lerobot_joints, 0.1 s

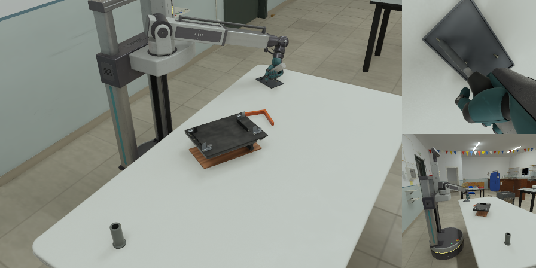R joints -49 75 242 -27 -99 -22, 502 377 59, -13 -93 -34, 31 29 -91, 0, tips 37 65 102, 19 31 74, 6 29 74, -8 26 68, -21 27 68. Torso joints 675. Base. Camera 1379 -1503 1103, -49 66 -57, 82 56 -4
{"j1.pos": -49.0, "j2.pos": 75.4, "j3.pos": 242.1, "j4.pos": -26.7, "j5.pos": -99.2, "j6.pos": -22.0, "grip.pos": 0, "thumb_x.pos": 36.8, "thumb_y.pos": 65.1, "thumb_z.pos": 102.0, "index_x.pos": 18.9, "index_y.pos": 31.5, "index_z.pos": 73.5, "middle_x.pos": 5.6, "middle_y.pos": 28.8, "middle_z.pos": 74.0, "ring_x.pos": -8.4, "ring_y.pos": 26.0, "ring_z.pos": 68.3, "little_x.pos": -20.7, "little_y.pos": 27.3, "little_z.pos": 67.6, "t1.pos": 675.0, "forward.pos": 0.0, "left.pos": 0.0, "turn_left.pos": 0.0}

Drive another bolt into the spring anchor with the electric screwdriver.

{"j1.pos": -47.8, "j2.pos": 75.4, "j3.pos": 238.4, "j4.pos": -23.9, "j5.pos": -101.9, "j6.pos": -15.9, "grip.pos": 0, "thumb_x.pos": 34.6, "thumb_y.pos": 71.4, "thumb_z.pos": 98.4, "index_x.pos": 19.2, "index_y.pos": 30.4, "index_z.pos": 66.4, "middle_x.pos": 5.9, "middle_y.pos": 28.8, "middle_z.pos": 71.0, "ring_x.pos": -8.2, "ring_y.pos": 27.1, "ring_z.pos": 58.4, "little_x.pos": -17.5, "little_y.pos": 28.4, "little_z.pos": 52.5, "t1.pos": 675.1, "forward.pos": 0.0, "left.pos": 0.1, "turn_left.pos": 0.0}
